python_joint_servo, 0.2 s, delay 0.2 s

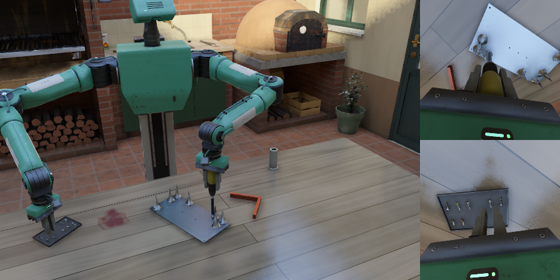R joints 78 61 -108 85 -93 61 156, 581 -469 800, 0 1 -100, 76 -65 -1, 12. L joints 84 29 -96 86 85 -80 19, 648 122 925, 1 -1 -100, -63 -78 1, 34. Torso joints 677. Base. Camera 1768 -149 1637, -88 21 -42, 24 97 -2
right.servo_j([1.368, 1.068, -1.884, 1.481, -1.627, 1.064, 2.723])
right.gripper.move(0.012)
left.servo_j([1.466, 0.499, -1.675, 1.495, 1.487, -1.390, 0.325])
left.gripper.move(0.034)
torso.move(0.677)
base.move(0.000, 0.000, 0.000)

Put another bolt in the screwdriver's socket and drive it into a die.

right.servo_j([1.343, 1.050, -1.889, 1.454, -1.637, 1.046, 2.724])
left.servo_j([1.467, 0.500, -1.674, 1.496, 1.487, -1.390, 0.325])
left.gripper.move(0.000)
